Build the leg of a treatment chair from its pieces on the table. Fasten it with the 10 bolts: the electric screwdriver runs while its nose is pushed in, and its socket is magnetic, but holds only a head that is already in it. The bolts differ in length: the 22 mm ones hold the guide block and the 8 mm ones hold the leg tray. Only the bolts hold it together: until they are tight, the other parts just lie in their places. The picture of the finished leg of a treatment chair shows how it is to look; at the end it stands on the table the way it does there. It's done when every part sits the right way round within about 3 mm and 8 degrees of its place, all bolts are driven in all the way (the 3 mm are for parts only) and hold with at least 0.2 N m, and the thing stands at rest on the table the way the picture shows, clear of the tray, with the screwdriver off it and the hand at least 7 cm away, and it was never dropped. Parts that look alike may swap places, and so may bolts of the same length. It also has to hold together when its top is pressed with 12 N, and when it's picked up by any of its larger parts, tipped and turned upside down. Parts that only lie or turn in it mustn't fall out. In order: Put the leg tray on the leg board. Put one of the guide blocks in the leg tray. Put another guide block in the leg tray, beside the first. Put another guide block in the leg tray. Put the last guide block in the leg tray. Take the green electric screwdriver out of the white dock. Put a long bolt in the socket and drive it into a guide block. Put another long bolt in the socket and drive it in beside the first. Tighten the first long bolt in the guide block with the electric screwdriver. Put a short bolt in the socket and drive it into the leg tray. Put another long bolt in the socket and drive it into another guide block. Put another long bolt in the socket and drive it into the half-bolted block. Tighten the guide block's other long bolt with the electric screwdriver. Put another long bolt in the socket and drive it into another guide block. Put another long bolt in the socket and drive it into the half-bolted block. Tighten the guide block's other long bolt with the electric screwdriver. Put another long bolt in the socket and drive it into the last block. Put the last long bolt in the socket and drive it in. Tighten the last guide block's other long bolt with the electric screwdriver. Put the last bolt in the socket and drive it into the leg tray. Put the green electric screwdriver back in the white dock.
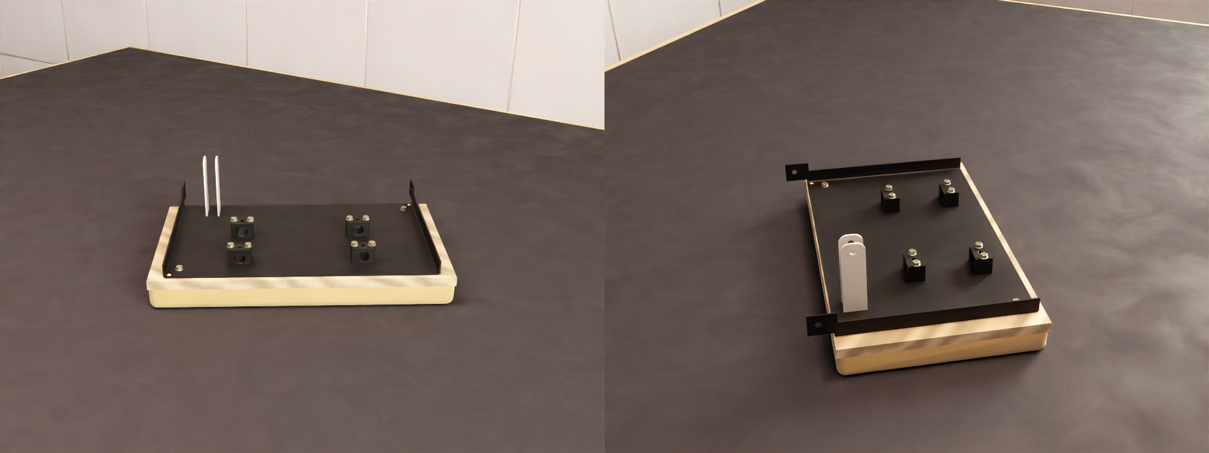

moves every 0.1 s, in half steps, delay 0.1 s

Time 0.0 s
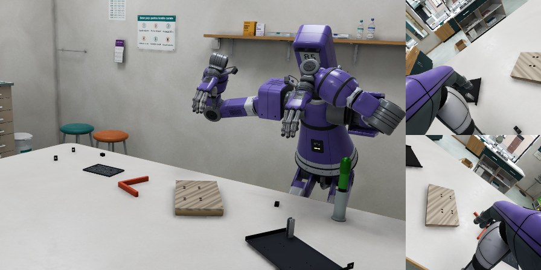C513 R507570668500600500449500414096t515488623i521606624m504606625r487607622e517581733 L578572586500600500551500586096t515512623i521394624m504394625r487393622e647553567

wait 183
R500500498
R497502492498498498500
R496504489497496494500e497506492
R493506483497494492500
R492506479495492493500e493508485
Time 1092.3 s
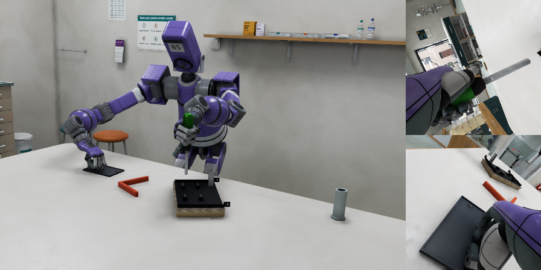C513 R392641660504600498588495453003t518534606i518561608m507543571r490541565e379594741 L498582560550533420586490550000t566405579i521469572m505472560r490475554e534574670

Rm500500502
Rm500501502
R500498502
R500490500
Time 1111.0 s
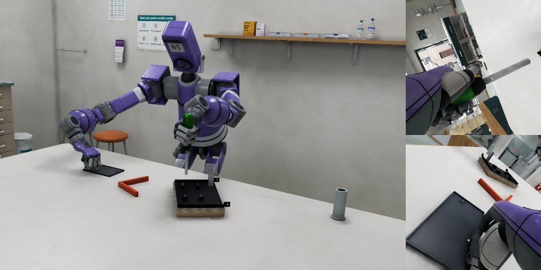C513 R390641655504600497588495453000t517540606i519550608m507545563r490543556e382593736 L498582560550533420586490550000t566405579i521469572m505472560r490475554e534574670

R504498510
R504500511
R504502510
R506502509
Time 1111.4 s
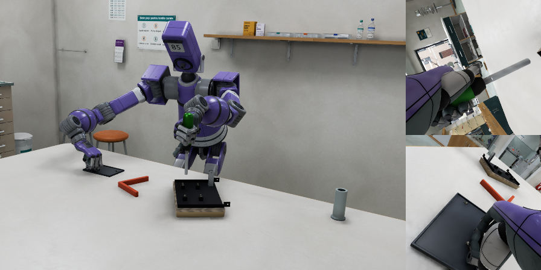C513 R391641657504600497588495453000t517540606i519550608m507545563r490543556e381594738 L498582560550533420586490550000t566405579i521469572m505472560r490475554e534574670

R506500509
R504502511
R504502510
hold
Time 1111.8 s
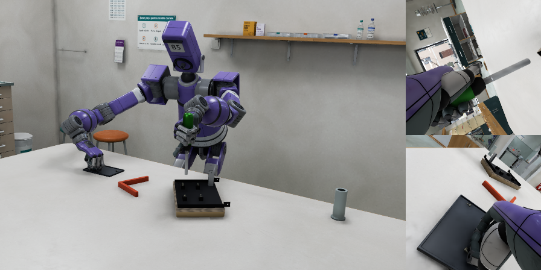C513 R392642659504600497588495453000t517540606i519550608m507545563r490543556e380595741 L498582560550533420586490550000t566405579i521469572m505472560r490475554e534574670

hold
hold
hold
Re533540488
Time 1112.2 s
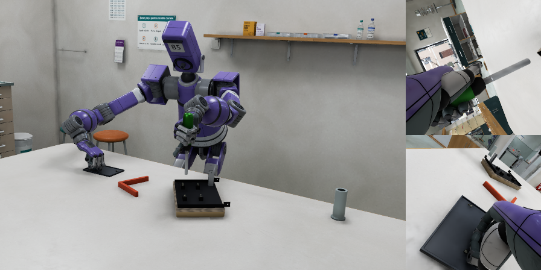C513 R392642660504600497588495453000t517540606i519550608m507545563r490543556e380595741 L498582560550533420586490550000t566405579i521469572m505472560r490475554e534574670

hold
hold
R498496500
R500502500t501505497i501496497m500500501r500499501
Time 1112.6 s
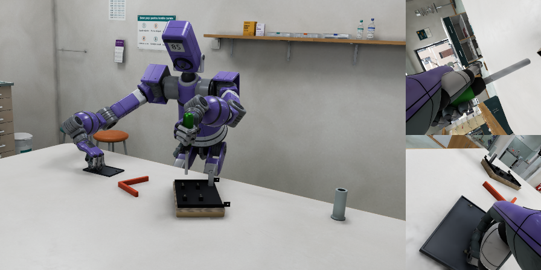C513 R392642660505600497588495453000t517540606i519550607m507545563r490543556e384600739 L498582560550533420586490550000t566405579i521469572m505472560r490475554e533574671

R500502500t501500499i500502499m499500504r500498505
Rt501494500i499508500m499498508r500497507
Rt500493502i498509501m500499506r500499505
Rt500494501i499507501r500499506
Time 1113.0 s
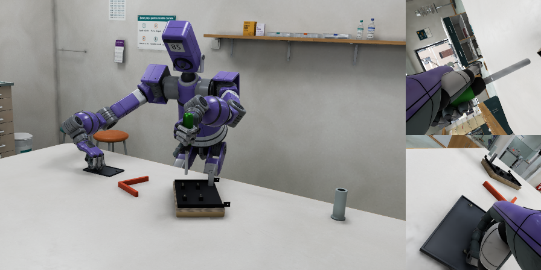C513 R392642660504600497588495453000t518538606i519556607m506543569r490540562e384600739 L498582560550533420586490550000t566405579i521469572m505472560r490475554e533574671

Rt500495501m500500502
Rm500500502
Rt500497501m500500502
Rm500500502
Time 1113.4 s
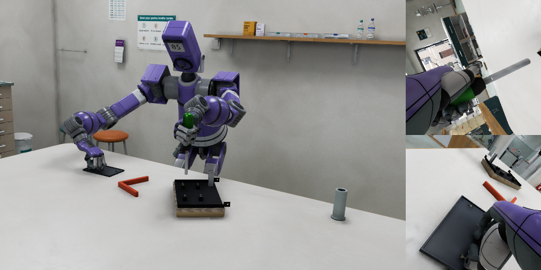C513 R392641660504600497588495453004t518533606i518561608m507543572r490540566e384600739 L498582560550533420586490550000t566405579i521469572m505472560r490475554e533574671

R500502500m500500502
R500496500
R500488500
R496474499t500501500
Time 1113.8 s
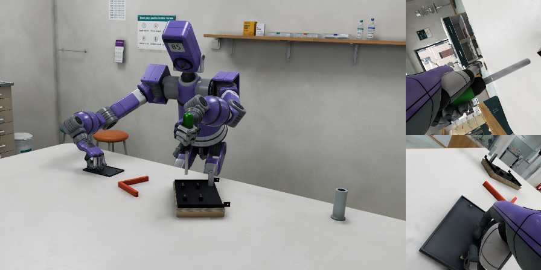C513 R392641660504600498588495453005t518532607i518561608m507543574r490540566e384599739 L498582560550533420586490550000t566405579i521469572m505472560r490475554e533574671

R489462498
R487462496
R489468496
R493482497
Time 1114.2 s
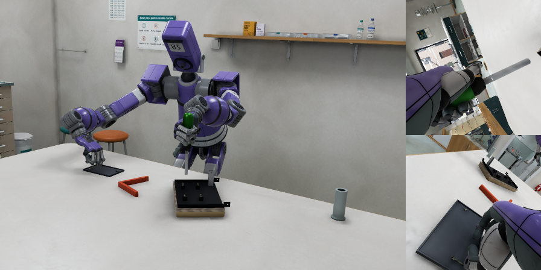C513 R390634659504600497588495453004t518533607i518561608m507543574r490540566e383596738 L498582560550533420586490550000t566405579i521469572m505472560r490475554e533574671

hold
R500498500
hold
hold
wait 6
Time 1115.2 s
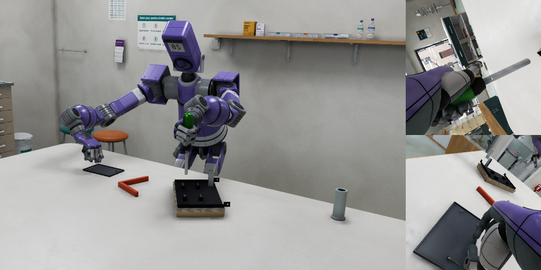C513 R389632659504600497588495453004t518533607i518561608m507543574r490540566e383596738 L498582560550533420586490550000t566405579i521469572m505472560r490475554e533574671

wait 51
R490500502502500502500
R479500506503498504500
R473500507503498506500
R473500509503500508500
R479500508503500506500
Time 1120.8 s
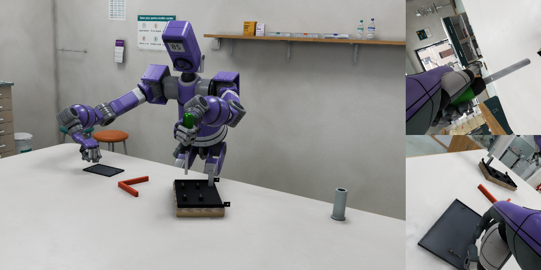C513 R385633660502600499589498454004t518533607i518561608m507543574r490540566e382594737 L498582560550533420586490550000t566405579i521469572m505472560r490475554e533574671

hold
hold
hold
hold
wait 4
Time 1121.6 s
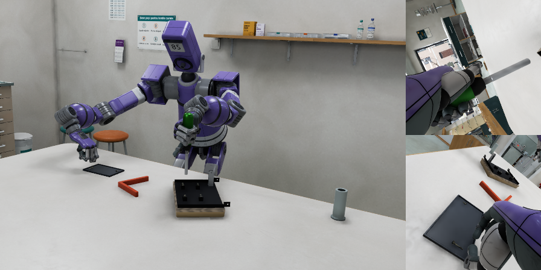C513 R383633661500600500589500454004t518533607i518561608m507543574r490540566e382593737 L498582560550533420586490550000t566405579i521469572m505472560r490475554e533574671

R500500500
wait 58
R500496500i500501500
R502486498498504500500
R505472493492508503500
R509456482484522511500t500499500
R517452471475534519500
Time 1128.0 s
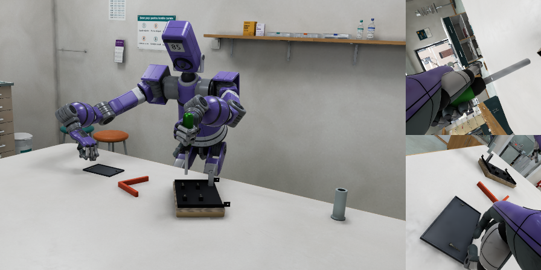C513 R384629659498600497587500450005t518533607i518562608m507543574r490540566e380594740 L498582559550533420586490550000t566405579i521469572m505472560r490475554e533574671

R522466462468542524500
R524492461468542524500
R517508471477530518500
R511512480486518511500
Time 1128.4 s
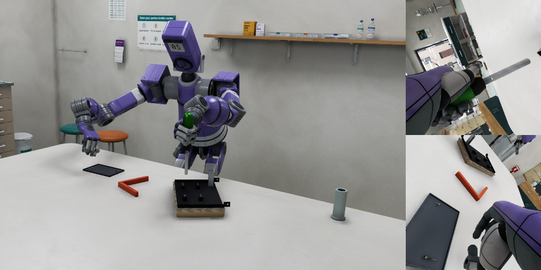C513 R387623652481596482571501430005t518532607i518562608m507543574r490540566e379597745 L498582560550533420586490550000t566405579i521469572m505472560r490475554e533574671

R505508491
hold
hold
hold
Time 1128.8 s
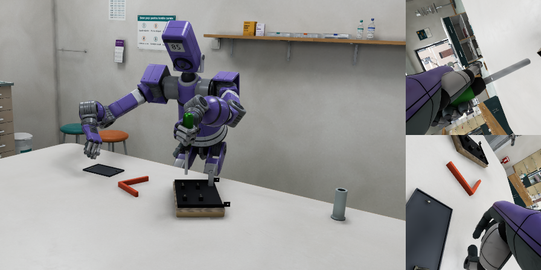C513 R388625649475594477566500425005t518532607i518562608m507543574r490540566e379600747 L498582560550533420586490550000t566405579i521469572m505472560r490475554e533574671

hold
hold
hold
hold
hold
hold
R500500500
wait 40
Re490490502
Re481474505
Re473462509
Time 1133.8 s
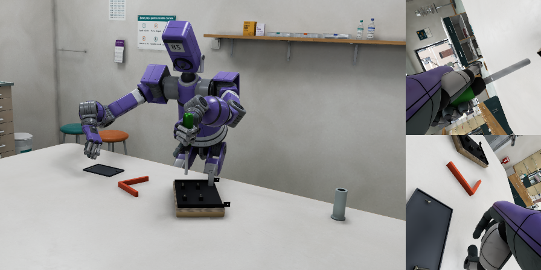C513 R388625649475594478566500425005t518532607i518562608m507543574r490540566e378598747 L498582560550533420586490550000t566405579i521469572m505472560r490475554e533574670

Re473456509
R500500500500500500500e477458506
Re479456506
Re481456505
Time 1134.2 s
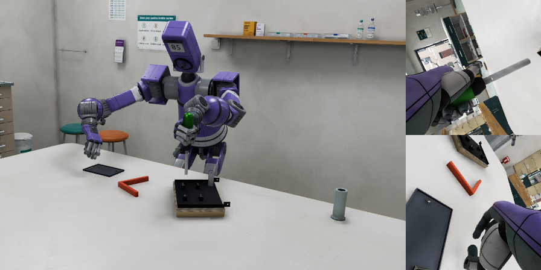C513 R388625649474594478566500425005t518532607i518562608m507543574r490540566e373589749 L498582560550533420586490550000t566405579i521469572m505472560r490475554e534574670

R498500502
hold
hold
R500500500
hold
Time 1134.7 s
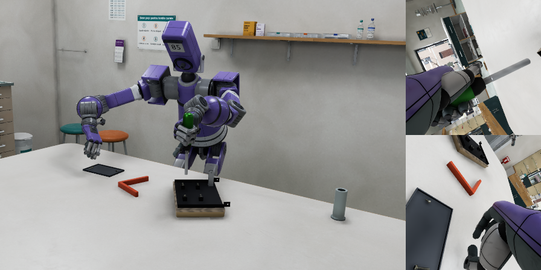C513 R388625649474594477566500425005t518532607i518562608m507543574r490540566e371586749 L498582560550533420586490550000t566405579i521469572m505472560r490475554e533574671

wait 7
R498500502502498498500t500501500i500499500
R495498509507490495500
R487498518514480487500
R479502530525468480500
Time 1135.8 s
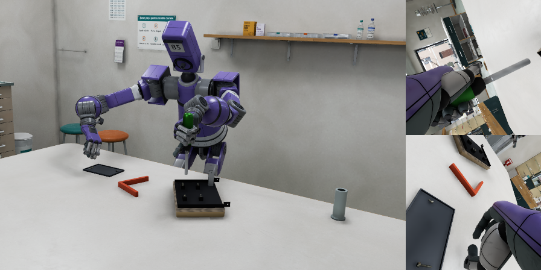C513 R387625651480596481571501429004t518533607i518561608m507543574r490540566e371585748 L498582560550533420586490550000t566405579i521469572m505472560r490475554e533574671

R476514539532460474500
R480528538530460477500
R485534529524470484500
R491532520515482491500
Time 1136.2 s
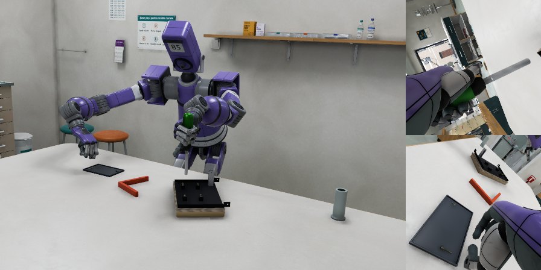C513 R383630659498600497586500450004t518533607i518561608m507543574r490540566e375585741 L498582560550533420586490550000t566405579i521469572m505472560r490475554e534574670

R498520511508494497500
R499510504
hold
R500500500500500500500
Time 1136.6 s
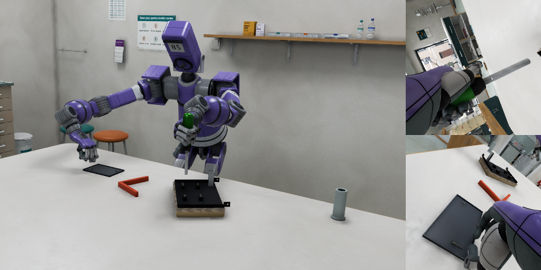C513 R383632660500600500588500452004t518533607i518561608m507543574r490540566e376585740 L498582560550533420586490550000t566405579i521469572m505472560r490475554e533574671

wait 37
R500504502
R503512504
R505522507500498500500
R506530511
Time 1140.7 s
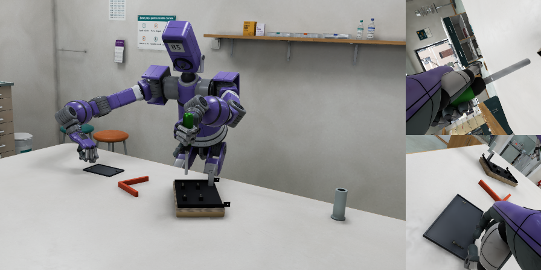C513 R383634661500600500588500452004t518533607i518561608m507543574r490540566e376586740 L498582560550533420586490550000t566405579i521469572m505472560r490475554e533574671

R506530511e496508511
R503522508
R503512504
hold
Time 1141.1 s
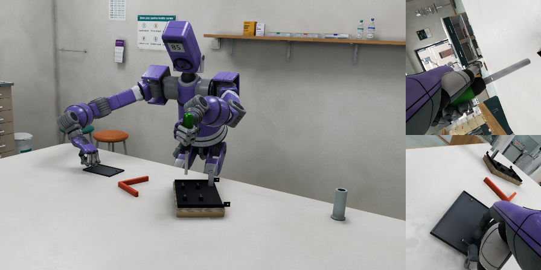C513 R384639663500600500588500453004t518533607i518561608m507543574r490540566e376588742 L498582560550533420586490550000t566405579i521469572m505472560r490475554e534574670

R500502500
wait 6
R500502500
R500506500
R500506500
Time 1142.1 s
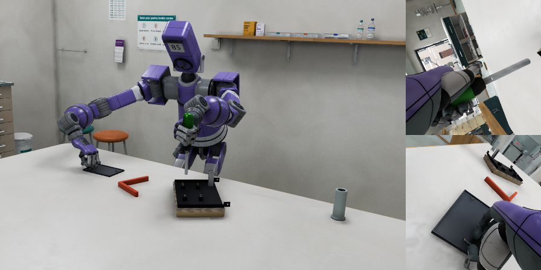C513 R384640663500600500588500453004t518533607i518561608m507543574r490540566e376588742 L498582560550533420586490550000t566405579i521469572m505472560r490475554e534574670

R500504500
R506504497
R511504496
R513504494
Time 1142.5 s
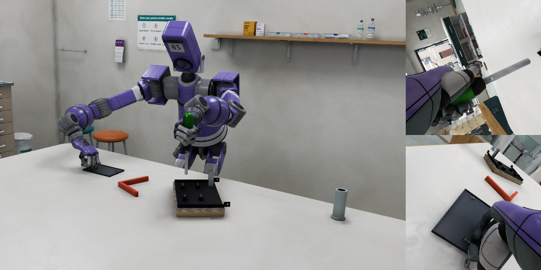C513 R385641662500600500588500453004t518533606i518561608m507543574r490540566e376589742 L498582560550533420586490550000t566405579i521469572m505472560r490475554e534574670

R513502494
R513502494
R515504493
hold
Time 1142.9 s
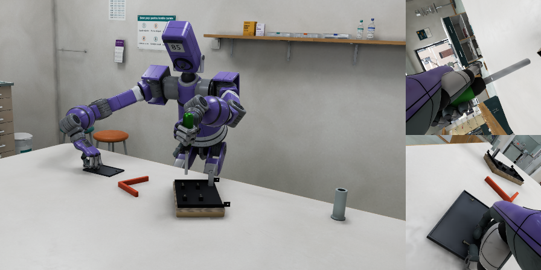C513 R388641661500600500588500453004t518533607i518561608m507543574r490540566e377589741 L498582560550533420586490550000t566405579i521469572m505472560r490475554e533574670

hold
hold
hold
Re518534497
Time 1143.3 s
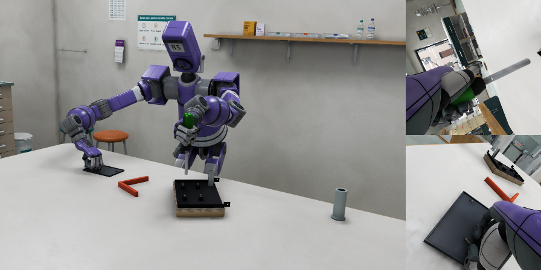C513 R389642660500600500588500453004t518533607i518560608m507543574r490540566e377589740 L498582560550533420586490550000t566405579i521469572m505472560r490475554e534574670

hold
hold
hold
R500500500
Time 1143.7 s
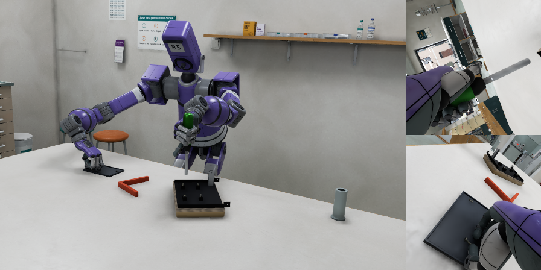C513 R389641660500600500588500453004t518533607i518560608m507543574r490540566e380593740 L498582560550533420586490550000t566405579i521469572m505472560r490475554e533574670

R500496500
R500486498
R495470493
R490458490
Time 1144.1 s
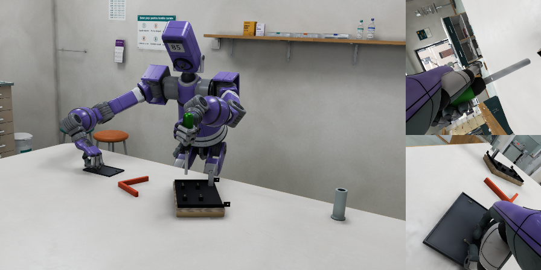C513 R388639660500600500588500453004t518533607i518561608m507543574r490540566e379592739 L498582560550533420586490550000t566405579i521469572m505472560r490475554e533574670

R490458488
R492468489
R497482494
hold
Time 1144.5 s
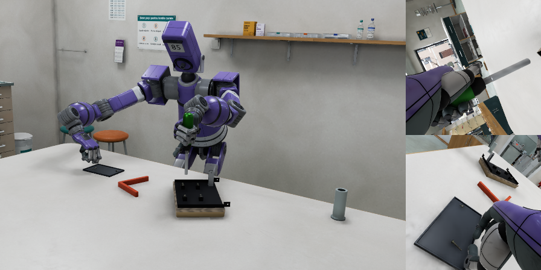C513 R387632658500600500588500453004t518533607i518561608m507543574r490540566e380589737 L498582560550533420586490550000t566405579i521469572m505472560r490475554e533574670

hold
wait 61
R501504504500504500500
R502512510498514498500
R503524516497520496500
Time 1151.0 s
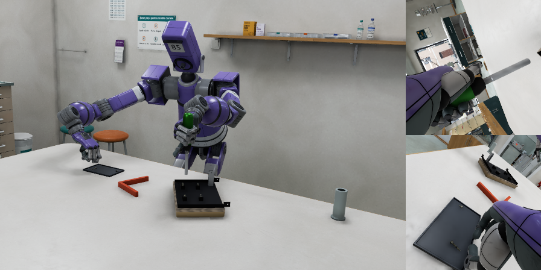C513 R387633658500600500587500451004t518533607i518561608m507543574r490540566e379590739 L498582559550533420586490550000t566405579i521469572m505472560r490475554e534574670

R504534522497524496500
R505534519497520496500
R504526511
R503520506
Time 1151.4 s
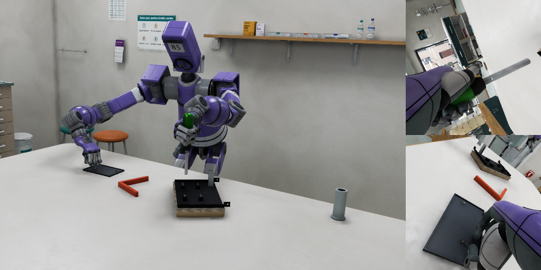C513 R388639662502600498579497439004t518533607i518561608m507543574r490540566e376595747 L498582560550533420586490550000t566405579i521469572m505472560r490475554e533574670

R502516502
R500510502
R500508500
hold
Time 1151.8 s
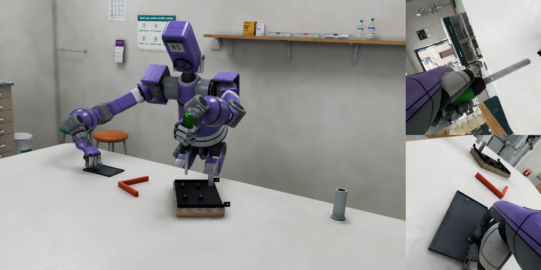C513 R388641662502600498579497439004t517533606i518561608m507543574r490540566e377596747 L498581560550533420586490550000t566405579i521469572m505472560r490475554e533574670

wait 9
Rt500502500i500497500
Rt500501499i500498499r500500499
Rt500503499i500496498m500500498r500501498
Rt500506498i501494497m500500497r500500497
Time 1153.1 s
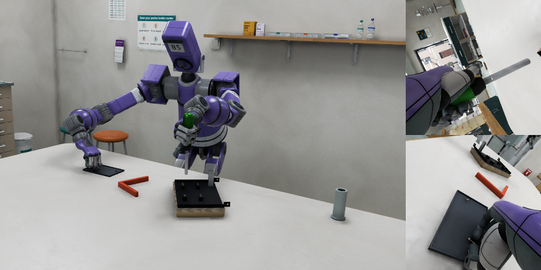C513 R388642662502600498579497439001t518534606i518559607m507543574r490540566e377596747 L498582560550533420586490550000t566405579i521469572m505472560r490475554e533574670

Rm500500497r500500497
Rm500500497r500500497
R500500500m500500497r500500497
Ri500499501m500500497r500500497
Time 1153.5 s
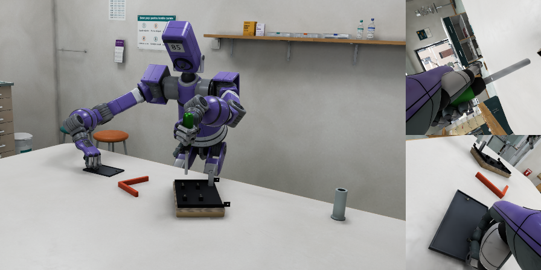C513 R388642662502600498579497439000t518539604i519553605m507543570r490540562e377596747 L498582560550533420586490550000t566405579i521469572m505472560r490475554e533574670

Rm500500497r500501497
Rt500501500m500500497
Rt500502500m500501498r500501499
Rt500498502i499502502m500501500r500501500
